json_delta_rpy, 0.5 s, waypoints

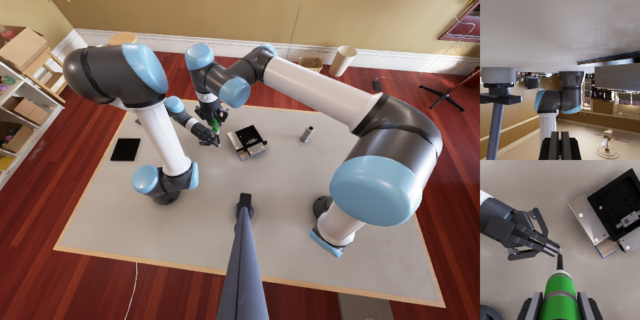R 319 168 290, 2 0 -100, 0 -100 0, 31. L 332 191 88, -49 -86 -13, 87 -50 0, 2. Camera -100 7 842, 42 5 -91, 12 -99 0

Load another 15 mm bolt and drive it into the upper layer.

{"right": {"position": {"x": 1.0, "y": 0.0, "z": 0.3}, "grip": 0.00}, "left": {"position": {"x": -1.7, "y": -2.2, "z": 2.0}, "rotation": {"roll": 0.0, "pitch": -0.1, "yaw": 0.0}, "grip": 0.01}}
